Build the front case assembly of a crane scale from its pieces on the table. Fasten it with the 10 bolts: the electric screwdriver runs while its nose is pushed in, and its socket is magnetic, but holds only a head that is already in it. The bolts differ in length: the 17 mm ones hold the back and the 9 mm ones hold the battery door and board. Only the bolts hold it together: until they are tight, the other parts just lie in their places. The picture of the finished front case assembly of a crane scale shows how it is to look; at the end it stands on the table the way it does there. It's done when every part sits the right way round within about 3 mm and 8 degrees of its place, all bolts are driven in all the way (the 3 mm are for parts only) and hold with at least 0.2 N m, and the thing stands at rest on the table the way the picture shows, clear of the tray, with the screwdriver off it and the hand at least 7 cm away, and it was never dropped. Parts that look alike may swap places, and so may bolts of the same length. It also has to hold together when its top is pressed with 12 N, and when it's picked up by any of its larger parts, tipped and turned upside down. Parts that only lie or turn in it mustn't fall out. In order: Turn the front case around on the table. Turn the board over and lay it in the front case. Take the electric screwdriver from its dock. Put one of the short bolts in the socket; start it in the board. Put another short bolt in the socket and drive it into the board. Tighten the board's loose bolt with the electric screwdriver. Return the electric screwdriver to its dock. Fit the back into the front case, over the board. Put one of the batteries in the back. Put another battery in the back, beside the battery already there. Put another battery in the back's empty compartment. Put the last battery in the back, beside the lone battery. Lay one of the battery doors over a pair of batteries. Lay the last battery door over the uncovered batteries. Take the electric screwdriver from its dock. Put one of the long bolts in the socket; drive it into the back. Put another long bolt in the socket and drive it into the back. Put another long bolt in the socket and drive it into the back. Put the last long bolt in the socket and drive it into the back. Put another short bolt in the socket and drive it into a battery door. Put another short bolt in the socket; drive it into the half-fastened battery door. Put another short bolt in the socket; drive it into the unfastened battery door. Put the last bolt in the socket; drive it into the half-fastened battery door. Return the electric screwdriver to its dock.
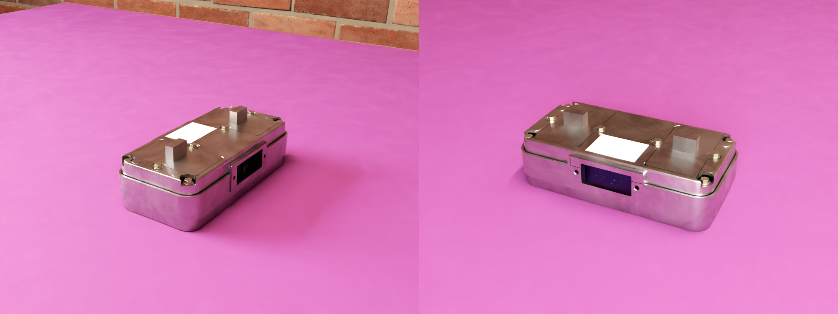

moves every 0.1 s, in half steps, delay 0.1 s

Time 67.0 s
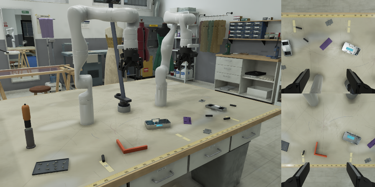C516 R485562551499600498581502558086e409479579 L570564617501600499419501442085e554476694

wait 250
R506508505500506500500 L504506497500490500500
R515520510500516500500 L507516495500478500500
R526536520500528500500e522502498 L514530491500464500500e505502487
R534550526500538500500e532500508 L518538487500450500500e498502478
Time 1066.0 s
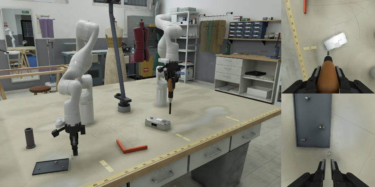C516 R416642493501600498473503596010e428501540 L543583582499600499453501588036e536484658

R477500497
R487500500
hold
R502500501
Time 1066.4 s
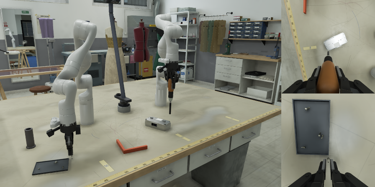C516 R412642493501600498474502596010e426501539 L543583582499600499453501588036e536484659

hold
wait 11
R500502500
R500506500
R500510500
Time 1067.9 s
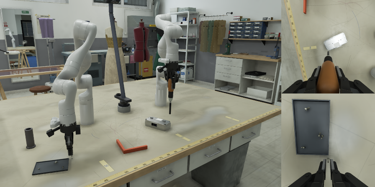C516 R412642493501600498473502596010e427501539 L543583582499600499453501588036e536484658

R500512500
R500512500
R500512500
hold
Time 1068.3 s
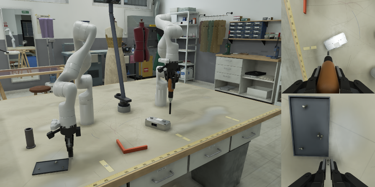C516 R412645493501600498474502596010e427503537 L543583582499600499453501588036e536484659

R500502500
hold
R500500500
hold
R500500500500500500490
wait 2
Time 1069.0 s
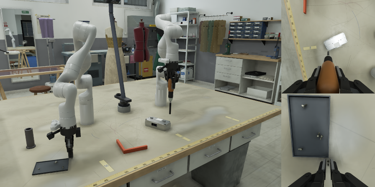C516 R412645493501600498474502596009e427503537 L543583582499600499453501588036e536484658

hold
hold
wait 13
R500498500
R500496500
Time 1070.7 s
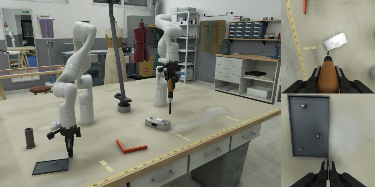C516 R412645493501600499474502596002e427503537 L543583582499600499453501588036e536484658

R503492499497500505500
R508492502495500518500
R513494505492500529500
R518498505491500536500
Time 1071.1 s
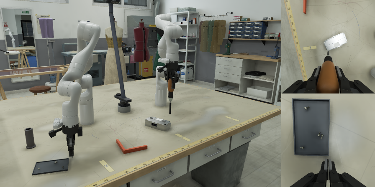C516 R414644493490599495473502596002e437503541 L543583582499600499453501588036e536484658

R518500505491500536500
R518502505491500536500
R515504506491500536500
R515504506491500536500
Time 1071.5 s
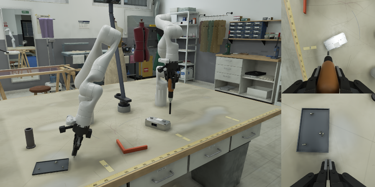C516 R417644494466593488473502596002e463511550 L543583582499600499453501588036e536484658

R513502505491500536500
R514502503491500536500
R516504504491500536500
R516506504491500536500
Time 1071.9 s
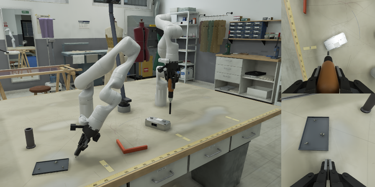C516 R421645495444581482473502596002e486528562 L543583582499600499453501588036e536484658

R512506502492500532500
R506506501
R500504500499500506500
R500504500
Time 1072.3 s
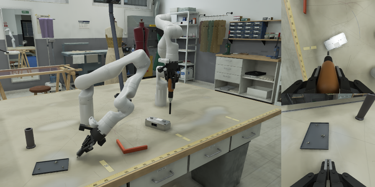C516 R422646495433571480472501596002e496541568 L543583582499600499453501588036e536484659

hold
hold
hold
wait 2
Re508512506
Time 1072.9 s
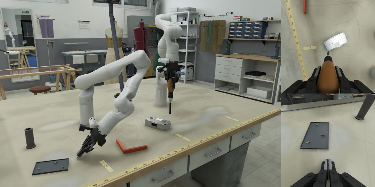C516 R422647495433571480472501596002e496541568 L543583582499600499453501588036e536484659

hold
hold
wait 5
R500500500500500500514
R500500500500500500503
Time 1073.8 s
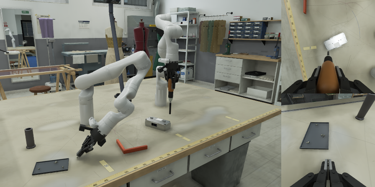C516 R422647495433571480472501596002e497543569 L543583582499600499453501588036e536484658

hold
hold
hold
hold
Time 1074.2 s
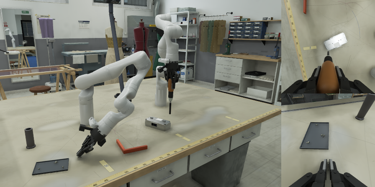C516 R422647495433571480472501596008e497543569 L543583582499600499453501588036e536484658

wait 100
R500496500
R500486500500500496500
R500476500503500486500
R500482500509500469500
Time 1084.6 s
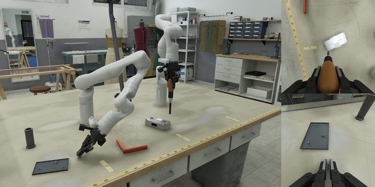C516 R423645495435573480472502596008e494537568 L543583582499600499453501588036e536484658

R501492503514500451500
R502496501515500445500
R502494501514500447500
R504494502513500448500
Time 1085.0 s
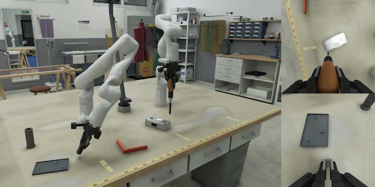C516 R423643496463592488473501596008e467511554 L543584582499600499453501588036e536484659

R503494499513500448500
R503494499513500453500
R503494499510500463500
R503496499507500474500
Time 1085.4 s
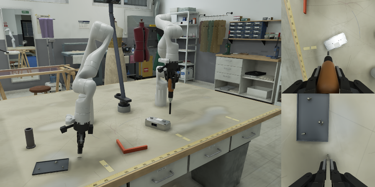C516 R423641496496600497473502596008e438501544 L543583582499600499453501588036e536484659

R500498500503500486500
hold
hold
hold
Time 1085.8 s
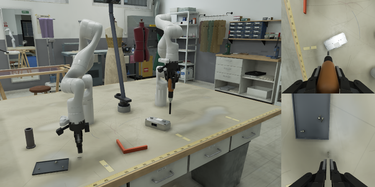C516 R423640496504600499473502596008e433500542 L543583582499600499453501588036e536484658

hold
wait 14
R500506500
R502516501500502500500
R502522501
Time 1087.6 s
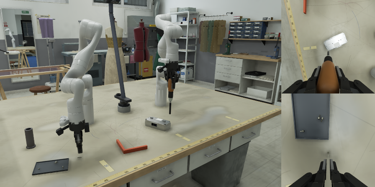C516 R423641495505600499473502596008e433501541 L543583582499600499453501588036e536484658

R500520500
R498510499
R500504500
hold
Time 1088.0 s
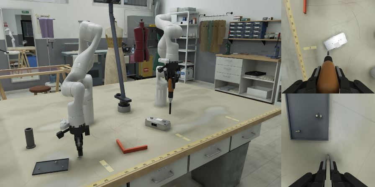C516 R423645496504600499474502597008e434503540 L543583582499600499453501588036e536484659

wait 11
R502502501
R502504501
R501508503
R500510500
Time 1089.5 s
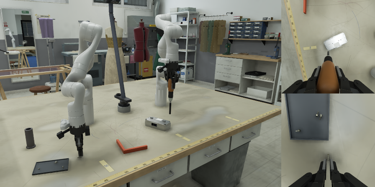C516 R424645496504600499474502597008e434503539 L543583582499600499453501588036e536484658

R500510500
R500510500
R500508500
R500508500
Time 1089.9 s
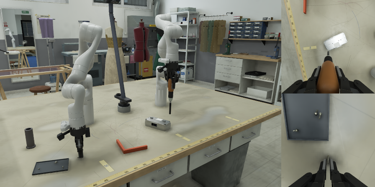C516 R423648496504600499474502597008e434504538 L543583582499600499453501588036e536484659

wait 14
R500502500
R500500500
R500498500
R498498499
hold
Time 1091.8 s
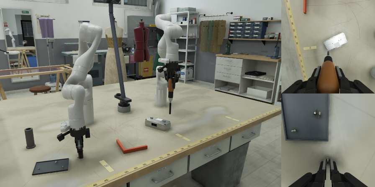C516 R423648496504600499474502597008e434504538 L543583582499600499453501588036e536484658

R498502499
R501504498
hold
hold
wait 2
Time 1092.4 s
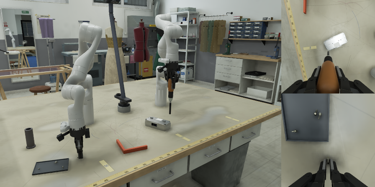C516 R423648496504600499474502597008e434504537 L543583582499600499453501588036e536484658

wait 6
R500502500500500500492
hold
hold
hold
hold
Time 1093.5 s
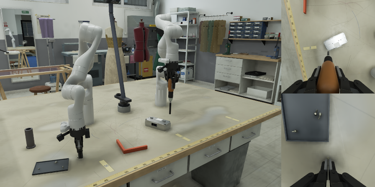C516 R423648495504600499474502597002e434505537 L543583582499600499453501588036e536484658

hold
hold
hold
hold
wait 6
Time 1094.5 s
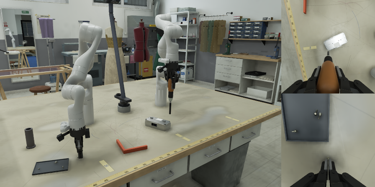C516 R423648495504600499474502597002e434505537 L543583582499600499453501588036e536484658

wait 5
R502498501
R502494501
R501484498
R499474497
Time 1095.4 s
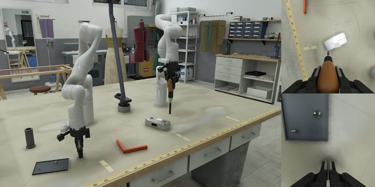C516 R423647496504600499474502597002e434504538 L543583582499600499453501588036e536484658

R499470497
R500474500
R499484502
R500494500
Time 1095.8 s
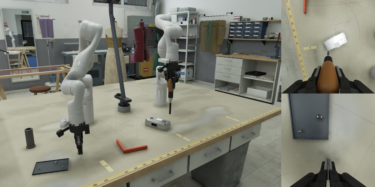C516 R423641496504600499474502597002e434501542 L543583582499600499453501588036e536484658

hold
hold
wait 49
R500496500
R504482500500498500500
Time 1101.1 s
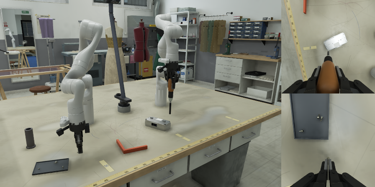C516 R423641496504600499474502597002e434501542 L543583582499600499453501588036e536484658

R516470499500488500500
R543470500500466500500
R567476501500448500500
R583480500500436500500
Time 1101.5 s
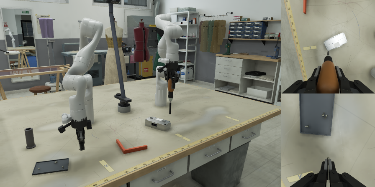C516 R429636496505600500458502591002e435498546 L543583582499600499453501588036e536484658

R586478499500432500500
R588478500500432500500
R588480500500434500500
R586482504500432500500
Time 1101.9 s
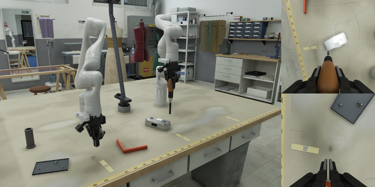C516 R447631496504600502420502559005e439497550 L543583582499600499453501588036e536484658

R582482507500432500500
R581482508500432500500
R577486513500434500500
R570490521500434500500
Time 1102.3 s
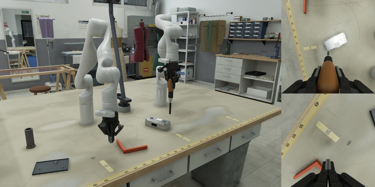C516 R464627497502600504401502512000e443498551 L543583582499600499453501588036e536484658

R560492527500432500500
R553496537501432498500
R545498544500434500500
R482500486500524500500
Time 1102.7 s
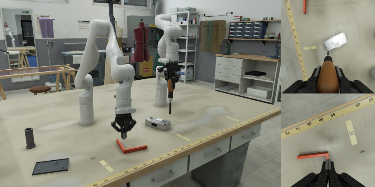C516 R476626504500600505407502462000e445498553 L543583582499600499453501588036e536484658

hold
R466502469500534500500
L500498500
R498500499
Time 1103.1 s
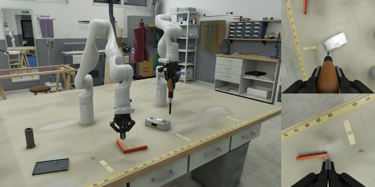C516 R474626501501600505403502477000e445498552 L543584582499600499453501588036e536484659

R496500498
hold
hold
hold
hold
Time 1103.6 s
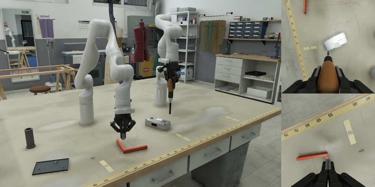C516 R473626501501600504402502478000e445498552 L543583582499600499453501588036e536484658

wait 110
R496500500500504500500
R488504498500512500500
R475508496500524500500
R461514493500538500500
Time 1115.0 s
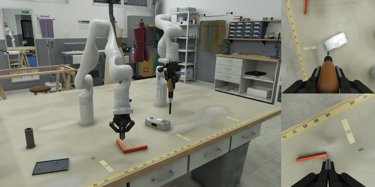C516 R471627501501600504401501487000e444498552 L543584582499600499453501588036e536484658

R450518492500548500500
R444520491500556500500
R441520492500558500514
R438520488500560500509
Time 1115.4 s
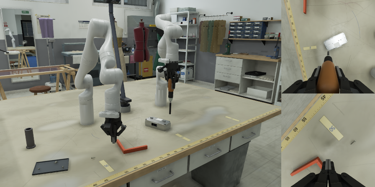C516 R460631499502600504404501527000e443498550 L543584582499600499453501588036e536484659

R436520489500560500500
R438522490500560500500
R440522489500558500500
R445522489500552500500
